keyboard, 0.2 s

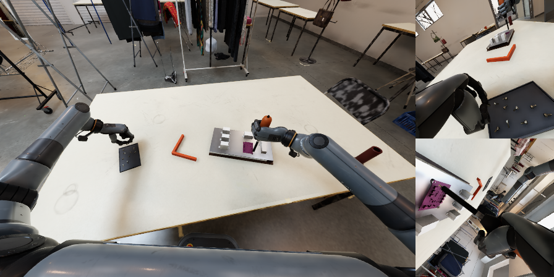R 206 419 436, -22 9 97, -97 7 -23, 0, tips 38 57 106, 24 36 71, 6 35 70, -12 32 65. L -411 565 437, 16 98 -11, -84 8 -54, 0, tips 17 -39 107, 24 -51 109, 6 -44 66, -13 -42 58. Base. Camera 603, 0 77 64, 100 0 0

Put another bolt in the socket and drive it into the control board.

L> index 0 1 0
